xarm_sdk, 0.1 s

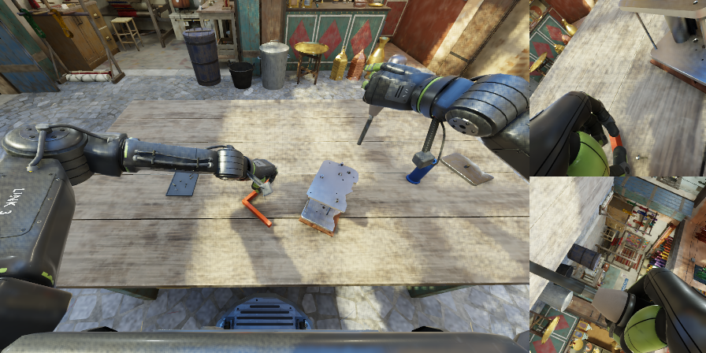R 548 -273 355, 89 -32 -32, 34 94 1, 0, tips 15 41 122, 21 47 124, 5 48 122, -12 47 122, -27 88 110. L 477 -5 64, 4 -4 -100, -75 66 -5, 5, tips 17 -32 107, 18 -61 108, 7 -43 74, -10 -40 66, -22 -39 60. Base. Head 0 50. Camera 100 -2 570, 64 0 -77, 0 -100 0
right.set_servo_cartesian([548.4, -272.6, 355.2, 178.8, 71.6, 159.0])
right.set_gripper_position(0)
right.move_thumb(14.8, 40.9, 122.3)
right.move_index(20.9, 47.4, 123.9)
right.move_middle(4.6, 47.7, 121.7)
right.move_ring(-12.0, 47.3, 121.9)
right.move_little(-27.4, 88.2, 109.5)
left.set_servo_cartesian([477.4, -4.6, 64.2, -176.9, 0.0, -131.5])
left.set_gripper_position(41)
left.move_thumb(17.3, -32.4, 106.7)
left.move_index(17.9, -61.0, 108.0)
left.move_middle(6.6, -43.0, 74.0)
left.move_ring(-10.2, -40.5, 65.6)
left.move_little(-21.6, -39.1, 59.6)
base.move(0.0, 0.0, 0.0)
head.move(0.0, 50.0)

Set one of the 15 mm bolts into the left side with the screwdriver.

right.set_servo_cartesian([548.1, -272.4, 355.7, 178.8, 71.3, 159.1])
right.move_thumb(23.5, 63.8, 112.2)
right.move_index(18.3, 24.4, 110.3)
right.move_middle(4.9, 46.4, 121.1)
right.move_little(-27.1, 88.4, 109.5)
left.set_servo_cartesian([479.1, -1.0, 51.5, -177.0, 0.0, -136.9])
left.set_gripper_position(36)
left.move_thumb(17.4, -32.4, 106.7)
left.move_index(18.2, -61.6, 108.2)
left.move_middle(6.6, -43.1, 74.2)
left.move_ring(-10.2, -40.4, 65.6)
left.move_little(-21.4, -39.1, 59.7)
base.move(0.0, 0.1, 0.0)
